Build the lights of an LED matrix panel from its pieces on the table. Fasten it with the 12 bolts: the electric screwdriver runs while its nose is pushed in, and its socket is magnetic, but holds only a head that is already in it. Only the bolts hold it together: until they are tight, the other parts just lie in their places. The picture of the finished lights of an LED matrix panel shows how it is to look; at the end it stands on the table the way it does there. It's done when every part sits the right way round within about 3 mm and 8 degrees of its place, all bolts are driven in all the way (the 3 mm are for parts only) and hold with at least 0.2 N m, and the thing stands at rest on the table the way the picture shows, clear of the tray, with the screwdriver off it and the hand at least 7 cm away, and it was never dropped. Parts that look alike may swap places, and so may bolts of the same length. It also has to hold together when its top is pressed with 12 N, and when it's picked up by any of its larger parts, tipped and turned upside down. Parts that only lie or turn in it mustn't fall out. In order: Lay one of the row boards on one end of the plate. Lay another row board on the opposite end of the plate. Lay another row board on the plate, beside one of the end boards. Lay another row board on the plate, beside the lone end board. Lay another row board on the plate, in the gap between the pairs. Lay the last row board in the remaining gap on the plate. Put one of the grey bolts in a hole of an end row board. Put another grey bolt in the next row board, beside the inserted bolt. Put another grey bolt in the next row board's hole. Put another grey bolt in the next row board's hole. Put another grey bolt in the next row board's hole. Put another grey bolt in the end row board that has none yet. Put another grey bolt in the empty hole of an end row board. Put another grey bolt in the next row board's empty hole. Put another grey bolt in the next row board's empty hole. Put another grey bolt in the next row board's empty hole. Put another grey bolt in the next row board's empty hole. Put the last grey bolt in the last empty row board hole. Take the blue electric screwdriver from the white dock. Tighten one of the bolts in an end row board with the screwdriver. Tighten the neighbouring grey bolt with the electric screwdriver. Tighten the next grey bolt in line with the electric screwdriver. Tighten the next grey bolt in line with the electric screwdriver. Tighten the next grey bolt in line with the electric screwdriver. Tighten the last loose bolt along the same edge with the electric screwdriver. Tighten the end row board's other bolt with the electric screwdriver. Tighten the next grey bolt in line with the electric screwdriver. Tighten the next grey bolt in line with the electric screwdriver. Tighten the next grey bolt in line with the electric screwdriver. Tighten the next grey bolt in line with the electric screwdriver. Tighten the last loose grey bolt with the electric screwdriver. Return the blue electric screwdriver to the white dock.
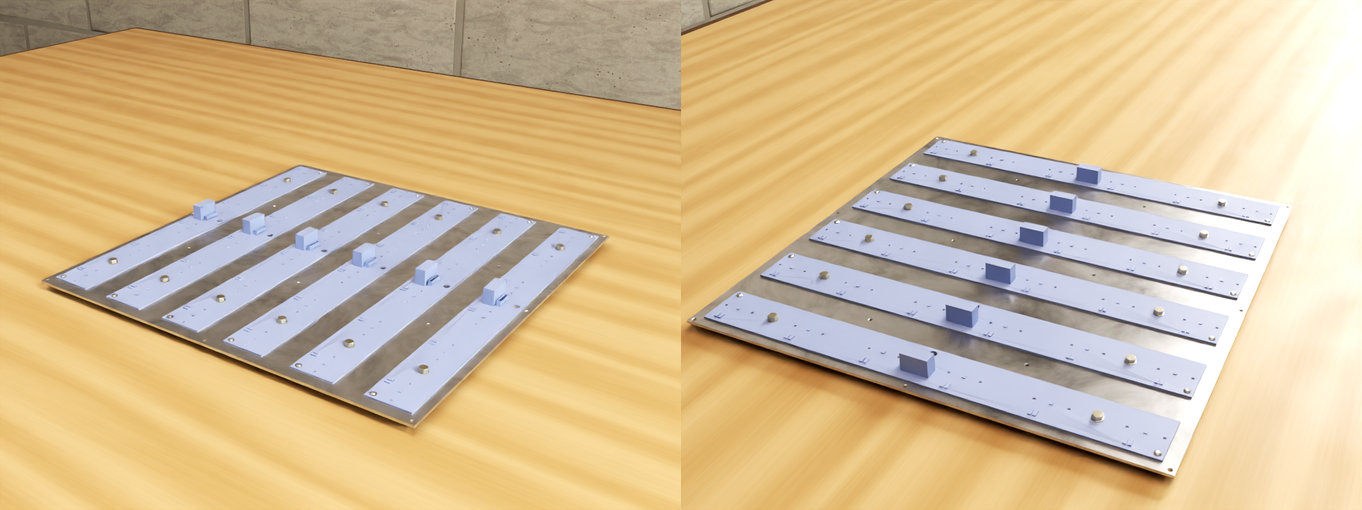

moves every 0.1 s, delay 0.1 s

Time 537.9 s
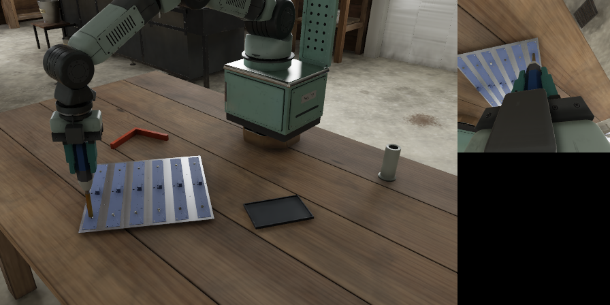C529 R418618441495600501402495483031e474527493

hold
hold
hold
hold
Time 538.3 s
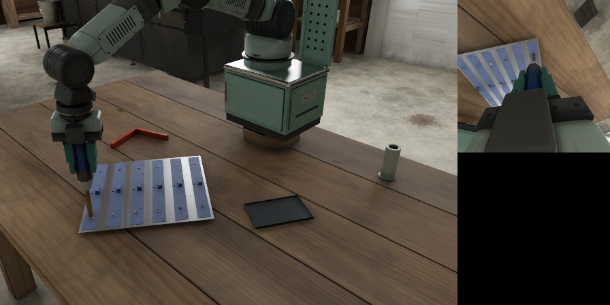C529 R418618441495600501402495483031e474527493

hold
hold
hold
hold
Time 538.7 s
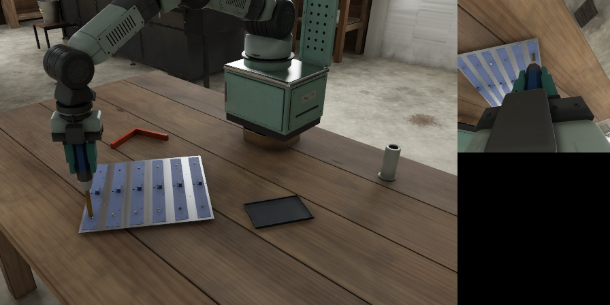C529 R418618441495600501402495483031e474527493

hold
hold
hold
R499502500499500500500
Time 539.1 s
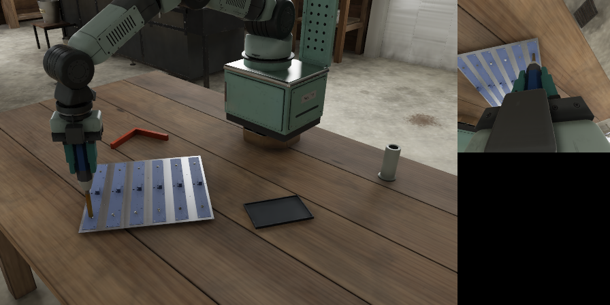C529 R418618441495600501402495483031e474527493

R499503500
R499504500499500500500
R498504500499500499500
R498505501
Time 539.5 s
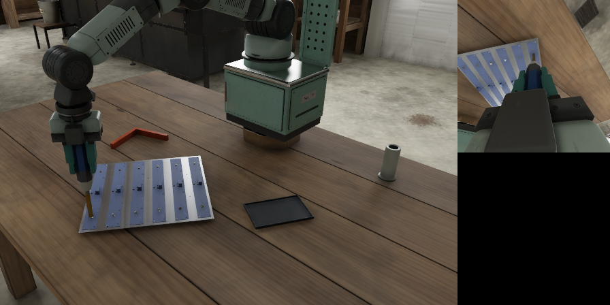C529 R418618441496600501401496483031e474528494

R497505501498500499500
R497505500498500499500
R497505500498500499500
hold
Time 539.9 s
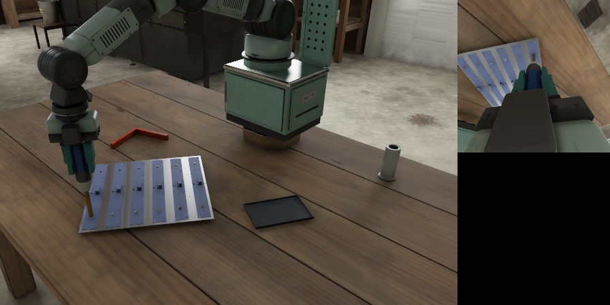C529 R417619441499600500401499483031e471530495

R498504500498500500500
R498504500
R498504500498500500500
hold
